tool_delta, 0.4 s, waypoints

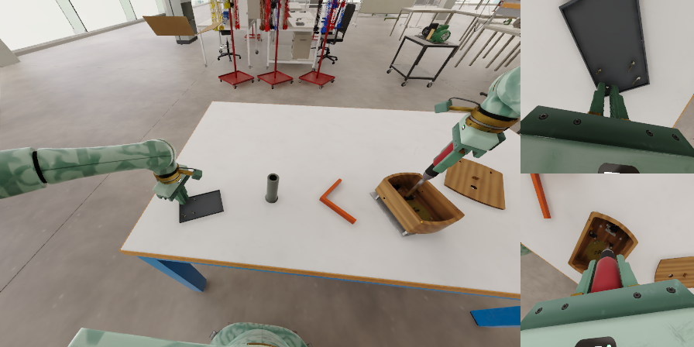R 499 337 344, -1 100 1, 58 0 82, 35. L -269 510 343, 0 100 0, -26 0 -97, 11. Base. Head 6 48. Camera 1298, 0 74 67, 100 0 0

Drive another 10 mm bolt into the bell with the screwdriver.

R500500505500500500490 L506500507 B500500500
